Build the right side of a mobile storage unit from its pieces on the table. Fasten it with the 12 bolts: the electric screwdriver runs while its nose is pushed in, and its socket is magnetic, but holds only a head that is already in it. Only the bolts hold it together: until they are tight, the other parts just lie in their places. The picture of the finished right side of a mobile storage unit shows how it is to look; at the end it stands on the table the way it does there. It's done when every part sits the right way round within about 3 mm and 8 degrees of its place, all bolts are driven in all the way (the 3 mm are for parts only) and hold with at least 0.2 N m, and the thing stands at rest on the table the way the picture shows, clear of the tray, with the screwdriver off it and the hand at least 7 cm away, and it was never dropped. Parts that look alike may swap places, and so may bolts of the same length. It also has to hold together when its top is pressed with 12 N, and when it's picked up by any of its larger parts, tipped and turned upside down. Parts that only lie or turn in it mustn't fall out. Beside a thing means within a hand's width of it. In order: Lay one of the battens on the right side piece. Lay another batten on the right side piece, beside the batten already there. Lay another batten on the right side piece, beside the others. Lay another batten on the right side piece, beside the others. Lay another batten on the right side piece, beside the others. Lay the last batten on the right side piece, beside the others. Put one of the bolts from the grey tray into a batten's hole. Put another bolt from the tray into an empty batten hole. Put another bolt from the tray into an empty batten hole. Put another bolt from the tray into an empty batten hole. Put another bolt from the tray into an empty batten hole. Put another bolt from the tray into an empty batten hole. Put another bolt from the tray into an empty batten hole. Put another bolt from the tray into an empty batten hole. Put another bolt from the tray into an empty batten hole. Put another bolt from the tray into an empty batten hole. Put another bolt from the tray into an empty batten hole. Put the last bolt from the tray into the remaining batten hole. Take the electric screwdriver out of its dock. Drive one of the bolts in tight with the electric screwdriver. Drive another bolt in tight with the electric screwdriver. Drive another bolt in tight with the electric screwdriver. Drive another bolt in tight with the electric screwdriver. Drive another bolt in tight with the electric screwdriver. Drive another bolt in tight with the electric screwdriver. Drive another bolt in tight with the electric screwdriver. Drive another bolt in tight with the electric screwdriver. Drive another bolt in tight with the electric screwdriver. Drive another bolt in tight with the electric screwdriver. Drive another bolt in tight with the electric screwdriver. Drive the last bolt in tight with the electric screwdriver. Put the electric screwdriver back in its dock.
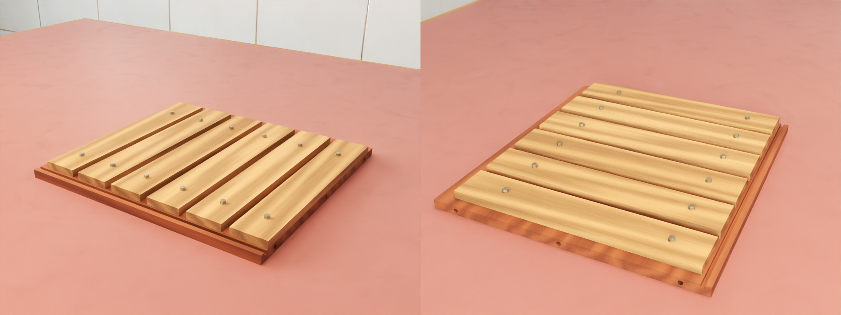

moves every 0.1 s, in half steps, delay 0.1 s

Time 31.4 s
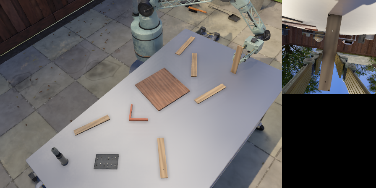C551 R644822574429499430570502429041e632734662

R500500500
hold
hold
hold
hold
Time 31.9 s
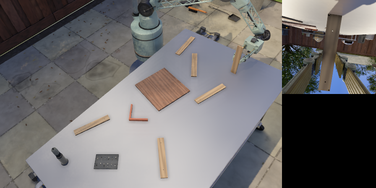C551 R644822574429499430570502429041e632734662

hold
hold
R498500501
R498500501500500500517
hold
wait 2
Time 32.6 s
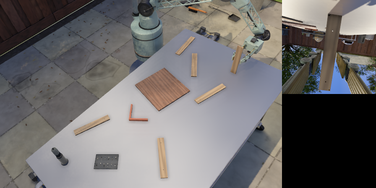C551 R644822574429499430570502429058e632734663

R502500499501500498500
R505496503507500494500
R505492505511500488500
R503490503515500485500
R500494500516500483500
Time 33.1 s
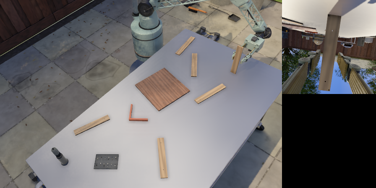C551 R645821575429506430570502429058e631731663

R500494500521500477500
R498492501527502471500
R498490499530502468500
R497492497530500468500
R497492497530500468500
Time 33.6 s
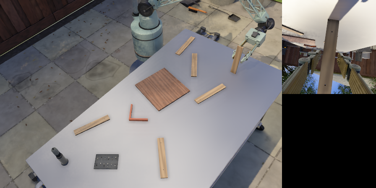C551 R645820575433534434570502429058e623713664

R497490497530500468500
R497490497530502466500
R497492497530502466500
R495492497532500468500
R495492497532500468500
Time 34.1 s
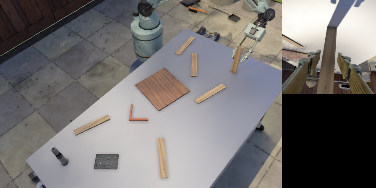C551 R645818575446564446571500429058e609692661

R495492495530500468500
R494494493530500468500
R494496493530500468500
R492496494530502468500
R492498494532502468500
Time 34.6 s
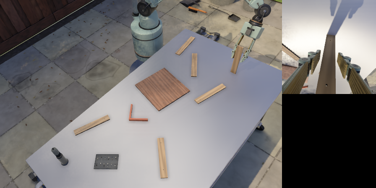C551 R645817575465587465571500430058e592676655

R492498494532500468500
R492498494530500468500
R493498496530500468500
R494500493530500468500
R493500491530500468500
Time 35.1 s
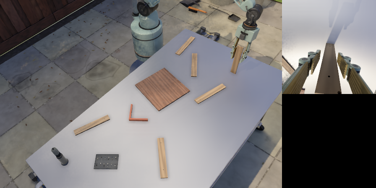C551 R644816574489599488571499429058e577668646

R491502492530500468500
R490502493530500468500
R491502492532500468500
R494504493532500468500
R494506493532500468500
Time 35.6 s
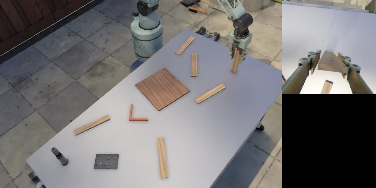C551 R643815573515598512570498429058e564666634

R493506496530500468500
R492504494530500468500
R493504496530500468500
R494508493532500468500
R495508495532500468500
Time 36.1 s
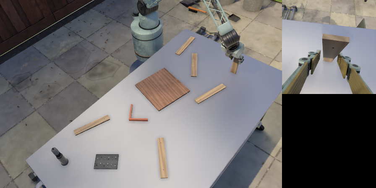C551 R642815572539585535570497428058e555672620

R494510493532500468500
R493508496532500468500
R495508497530500468500
R496510499530500468500
R496510499532498468500
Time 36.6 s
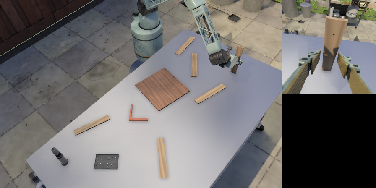C551 R640815571558562553569497428058e549686603

R497512497532498468500
R498512499532500468500
R498510501532500468500
R498510501532500466500
R496510501530500468500
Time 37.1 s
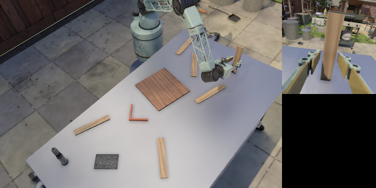C551 R640816570570530565569497427058e546706588

R496508501526500474500
R499508502521500479500
R499508502518500482500
R498506501515500485500
hold
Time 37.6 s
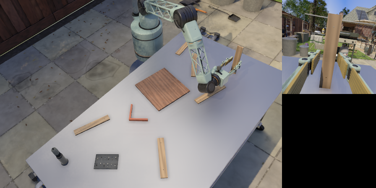C551 R639817570573505568568498427058e547724579

R499502502505500495500
hold
hold
hold
hold
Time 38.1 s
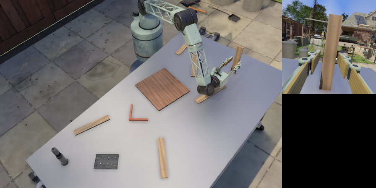C551 R639817570573501568568497427058e547728578

hold
hold
hold
hold
R501500498
R503500495500500500467
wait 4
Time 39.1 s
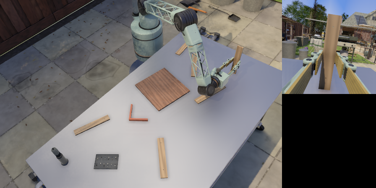C551 R639817569573501568568497427041e547728577

hold
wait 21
R498488499
R495466497
R478450496495500505500
R450448493489500513500
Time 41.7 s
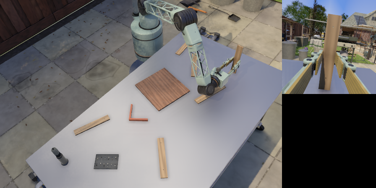C551 R639814569574500568568498426041e547726578

R422458489485500519500
R403470488482500524500
R394480487481498526500
R388486486477498529500
R390494486476498532500
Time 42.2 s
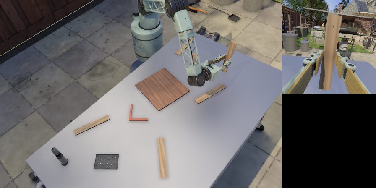C551 R620805567574519564565499424041e532703583

R390498488474498532500
R391500483474498534500
R394496478474500534500
R397498473473500537500
R397500475473500537500
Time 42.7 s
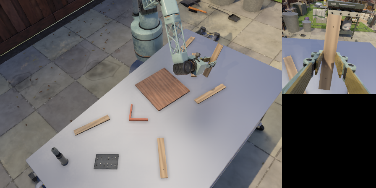C551 R592805563567550555563500423041e515682594

R398504469473500537500
R402512464474500534500
R410518455475500536500
R415520450475500536500
R417520443473502537500
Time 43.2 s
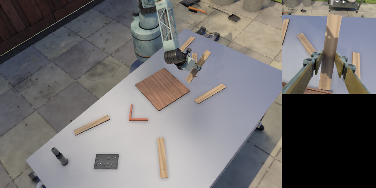C551 R567809554551576540562501421041e507668605

R417528436473502535500
R416534432473502535500
R416534431473502535500
R416532431473504535500
R419534428472504533500
